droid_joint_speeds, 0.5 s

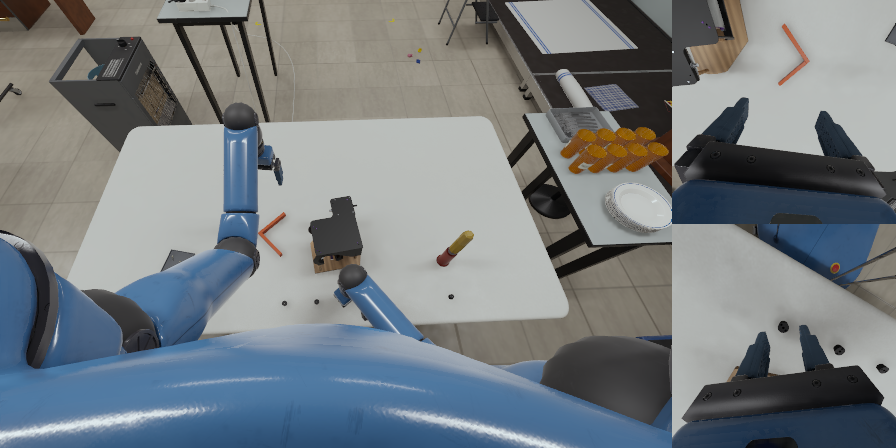R joints -41 -7 87 0 -80 -2, 303 -20 53, 0 0 -100, -69 72 0, 43. L joints 6 27 88 0 -115 -6, 578 271 306, 1 1 -100, 0 100 1, 94. Torso joints 831. Base. Camera 94 6 977, 46 4 -89, 9 -100 0

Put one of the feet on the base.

[0.00, 0.05, -0.24, 0.00, 0.19, 0.00, 0.69, 0.00, 0.00, 0.00, 0.00, 0.00, 0.00, 0.00, 0.000, 0.000, 0.000, 0.000]
